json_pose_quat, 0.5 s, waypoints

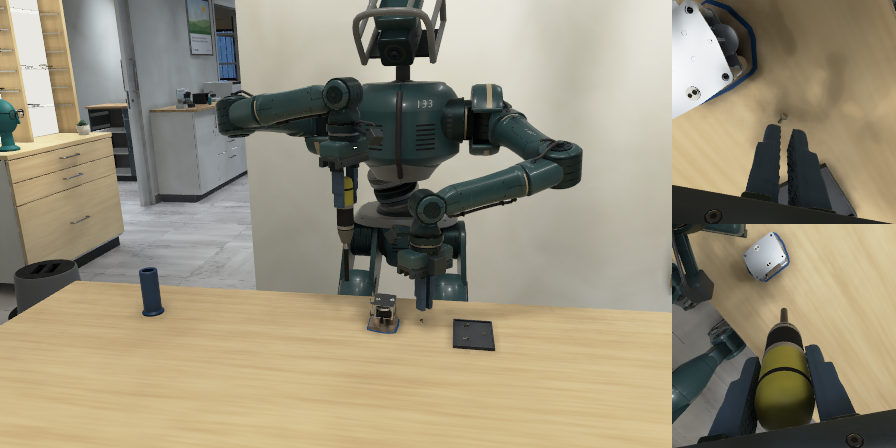R 460 -81 262, 0 0 -100, 92 -40 0, 35. L 459 80 43, 0 0 -100, -71 71 0, 8. Base. Camera 1529 115 530, -94 -19 -28, -19 98 -3
{"right": {"position": [0.460, -0.081, 0.262], "rotation": [0.002, 0.835, 0.550, 0.001], "gripper": 0.035}, "left": {"position": [0.459, 0.080, 0.043], "rotation": [0.000, 0.382, -0.924, 0.002], "gripper": 0.008}, "base": [0.000, 0.000, 0.000]}

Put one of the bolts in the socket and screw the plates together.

{"right": {"position": [0.459, -0.081, 0.264], "rotation": [0.002, 0.838, 0.546, 0.002], "gripper": 0.000}, "left": {"position": [0.461, 0.080, 0.037], "rotation": [0.000, 0.326, -0.945, 0.001], "gripper": 0.009}}
